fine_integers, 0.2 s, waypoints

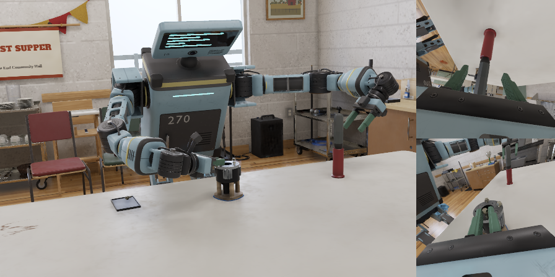R 556 -36 889, -46 87 -18, 89 46 -4, 13. L 509 515 943, 4 -70 -71, 100 5 0, 75. Base. Camera 1865 -479 1247, -93 29 -20, 31 95 -5
55641,-3589,88917,-9616,-15356,-7546,1338,50875,51515,94273,17068,18004,-7027,7505,0,0,0

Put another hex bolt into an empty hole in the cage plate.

55641,-3588,88918,-9617,-15360,-7541,14,50860,51530,94293,17066,18007,-7030,7505,0,4,-1
